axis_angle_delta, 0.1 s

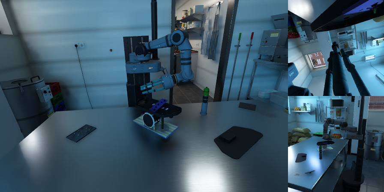R 422 28 210, 0 -96 -27, 86 14 -49, 32. Base. Camera 1293 7 512, -93 3 -37, 5 100 -5

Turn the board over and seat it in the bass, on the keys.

position: -0.2 3.5 -0.1; rotation: -0.19 0.62 0.76 19.7
